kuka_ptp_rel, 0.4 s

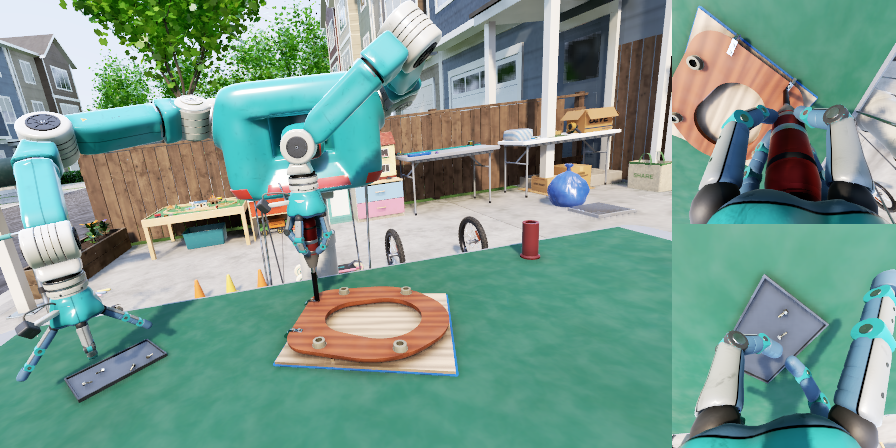R joints 64 70 -96 86 -87 52 -5, 438 -441 44, -1 2 -100, -84 -55 0, 9, tips 0 -12 111, 96 0 108, 0 11 111, -96 0 108. L joints 107 16 -109 101 -80 51 -20, 336 -20 149, -1 -3 -100, -48 -87 3, 28, tips 0 23 122, 17 0 122, 0 -17 122, -24 0 122. Torso joints 492. Base. Camera 1055 -23 382, -96 8 -25, 12 99 -12

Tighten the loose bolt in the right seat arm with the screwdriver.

R: PTP_REL {A1 -0.01, A2 -0.05, A3 0.00, A4 -0.07, A5 0.01, A6 0.01, A7 -0.01}
L: PTP_REL {A1 0.76, A2 -0.83, A3 1.18, A4 -0.49, A5 0.99, A6 0.92, A7 0.32}
L: GRIP(12.4)
L: SET_middle({middle_x 0.0, middle_y 0.0, middle_z 0.9})
